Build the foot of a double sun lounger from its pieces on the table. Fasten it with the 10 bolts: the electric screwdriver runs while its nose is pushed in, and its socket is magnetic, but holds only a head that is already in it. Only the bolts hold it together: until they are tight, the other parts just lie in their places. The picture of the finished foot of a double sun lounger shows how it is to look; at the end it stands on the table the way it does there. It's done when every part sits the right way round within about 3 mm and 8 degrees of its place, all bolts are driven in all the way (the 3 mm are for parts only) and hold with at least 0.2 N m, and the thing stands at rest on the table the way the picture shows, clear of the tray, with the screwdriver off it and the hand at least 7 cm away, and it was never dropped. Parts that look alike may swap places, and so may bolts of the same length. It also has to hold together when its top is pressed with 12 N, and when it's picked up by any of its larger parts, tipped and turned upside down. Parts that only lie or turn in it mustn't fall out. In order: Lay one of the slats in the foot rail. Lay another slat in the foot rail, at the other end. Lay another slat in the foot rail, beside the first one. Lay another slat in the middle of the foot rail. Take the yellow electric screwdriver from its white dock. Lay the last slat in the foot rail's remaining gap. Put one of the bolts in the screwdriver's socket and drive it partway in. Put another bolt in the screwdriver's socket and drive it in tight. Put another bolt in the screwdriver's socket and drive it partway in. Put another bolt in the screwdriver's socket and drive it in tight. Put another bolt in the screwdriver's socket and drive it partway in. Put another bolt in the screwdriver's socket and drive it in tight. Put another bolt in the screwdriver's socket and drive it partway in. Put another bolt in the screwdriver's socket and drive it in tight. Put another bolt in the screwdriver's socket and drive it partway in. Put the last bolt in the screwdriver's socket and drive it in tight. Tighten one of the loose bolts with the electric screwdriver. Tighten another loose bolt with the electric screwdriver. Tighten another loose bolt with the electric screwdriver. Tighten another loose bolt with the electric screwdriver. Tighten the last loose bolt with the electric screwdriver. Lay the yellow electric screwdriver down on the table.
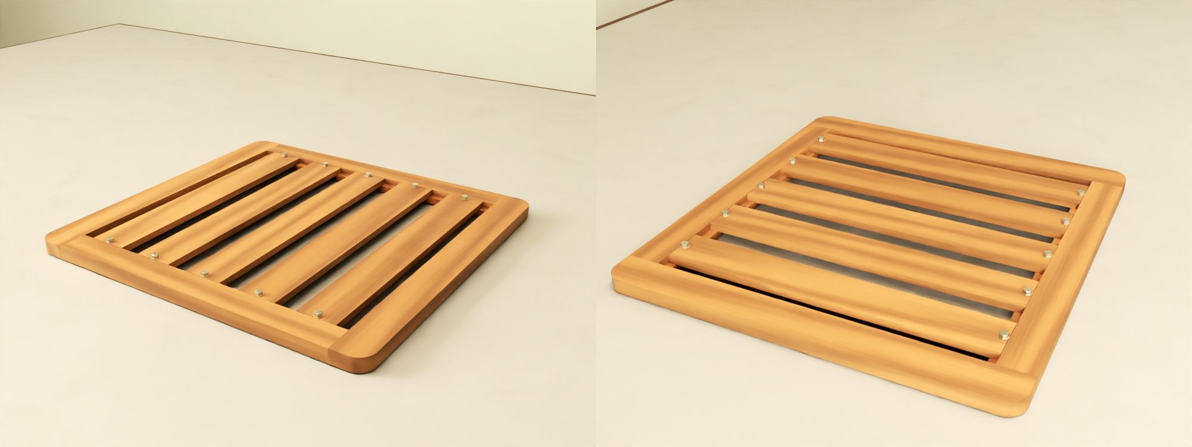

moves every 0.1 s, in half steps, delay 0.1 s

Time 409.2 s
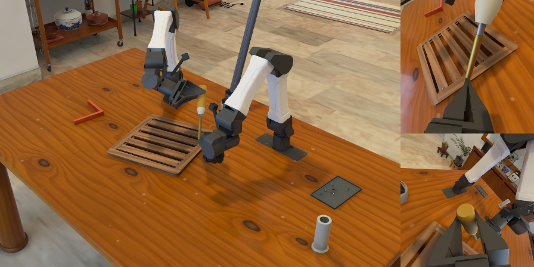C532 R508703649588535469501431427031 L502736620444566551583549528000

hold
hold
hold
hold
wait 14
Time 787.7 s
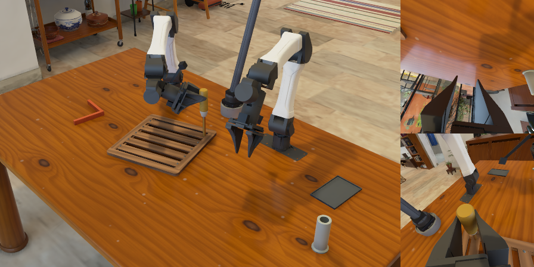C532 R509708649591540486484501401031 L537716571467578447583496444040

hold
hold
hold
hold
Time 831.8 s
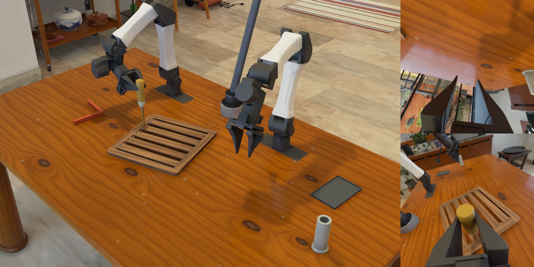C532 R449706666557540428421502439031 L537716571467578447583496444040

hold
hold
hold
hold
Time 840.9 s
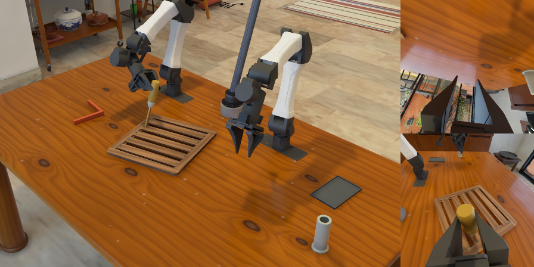C532 R464709669541549423424472442031 L537716571467578447583496444040

R523496501489504525500
R513488498491500516500
R507480495
R504478495
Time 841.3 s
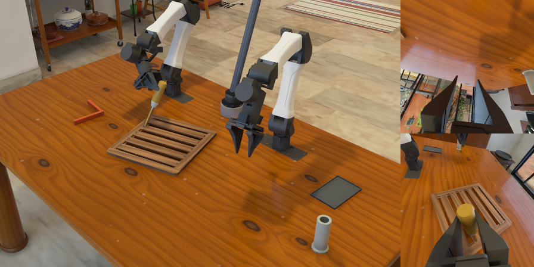C532 R467710669535551421426463443031 L537716571467578447583496444040

R503478497
R503482497
R501484496493498502500
hold
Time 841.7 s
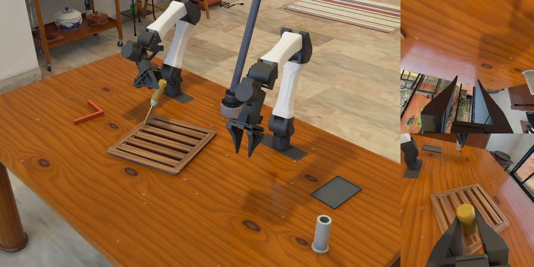C532 R468708669534551421427462444031 L537716571467578447583496444040

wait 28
R501492496
R503496497493496502500
R501500496
R501502496
R500500497494498500500
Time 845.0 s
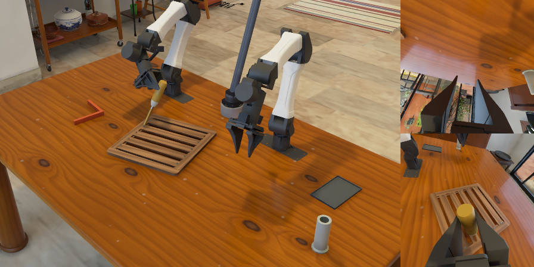C532 R468710669534552421427462443031 L537716571467578447583496444040

R500498497
R495498496496500502500
R491498495497502503500
R487500494498502506500
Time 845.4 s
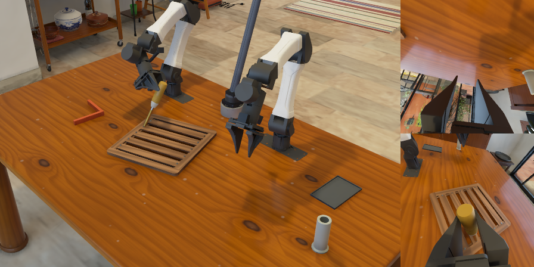C532 R467710669534551421427462444031 L537716571467578447583496444040

R482500493
R468496491502500494500
R450488491506498478500
R434484488509496465500
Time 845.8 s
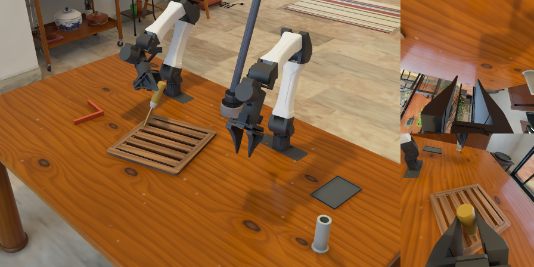C532 R465710669536550421426464443031 L537716571467578447583496444040

R428486488510496461500
R430492486510496461500
R434494488509496463500
R454496489504498474500
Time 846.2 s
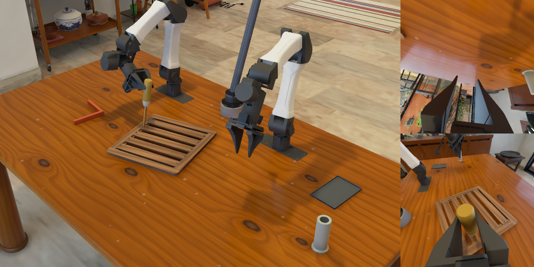C532 R452707667553542426421493439031 L537716571467578447583496444040

R476498495502500489500
R491500498
hold
hold
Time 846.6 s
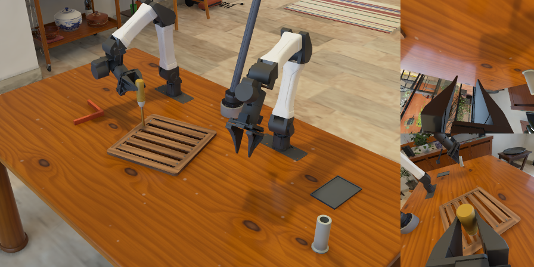C532 R448706666557539427421502439031 L537716571467578447583496444040

hold
hold
hold
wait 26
R497508500499498504500
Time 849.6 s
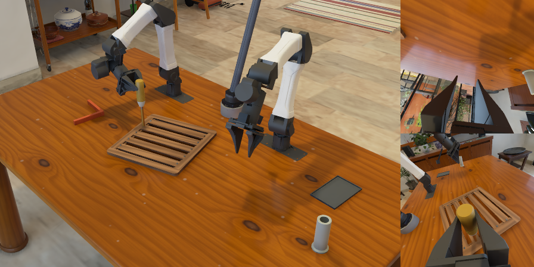C532 R448706666557539427421502439031 L537716571467578446583496444040

R496516502503498505500
R497526503508498509500
R498536506512500511500
R498542509515500513500
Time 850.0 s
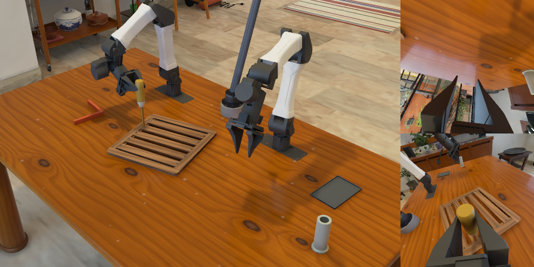C532 R448707666557539428421502439031 L537716571467578446583496444040

R499544510518498513500
R498544509519498514500
hold
R498544509
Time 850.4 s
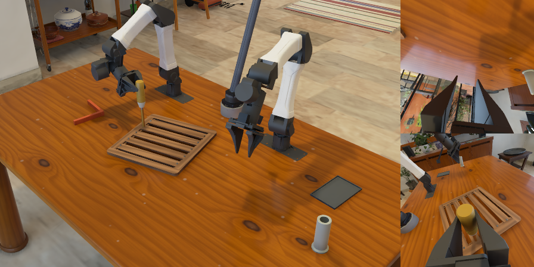C532 R448708666557539428421502439031 L537716571467578446583496444040

hold
R498544509
R498544509
hold
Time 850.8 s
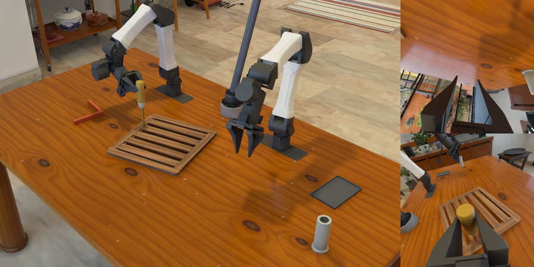C532 R449708666557539428421502439031 L537716571467578446583496444040

R498544509
hold
R496544507
R496544507
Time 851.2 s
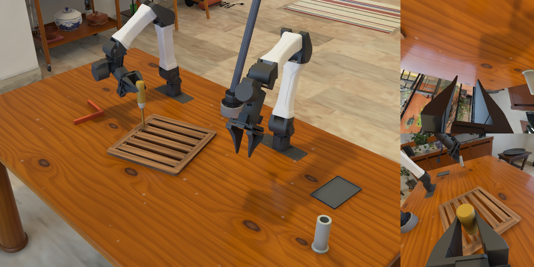C532 R449709666557539428421501439031 L537716571467578446583496444040

hold
hold
R498544509
hold
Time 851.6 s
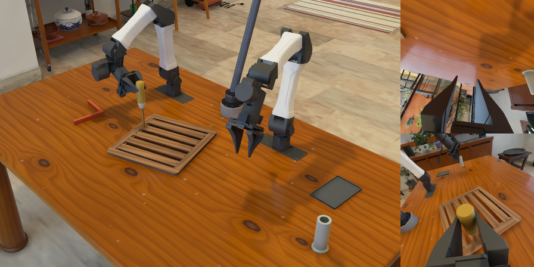C532 R449709666557539428421501439031 L537716571467578446583496444040

R496544507
hold
R496544507
R496546507
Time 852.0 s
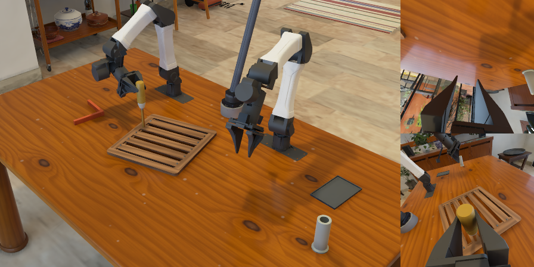C532 R449709666557539428421501439031 L537716571467578446583496444040

hold
R495536506518500510500
R495526503515500508500
R497516500510500506500
